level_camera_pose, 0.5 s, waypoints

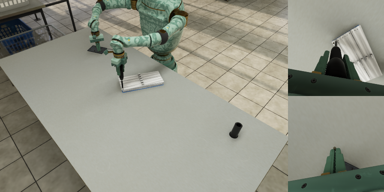R -390 899 1491, 6 98 -17, -95 1 -32, 2. L -158 797 1045, 0 100 0, 49 0 87, 34. Base. Camera 965, -1 70 72, 100 1 0
R403725623506598483405501468002 L460699511500600500549500587034 B500500500

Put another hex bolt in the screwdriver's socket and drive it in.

R421721596540578451422501437000 L461700511500600500549500587024
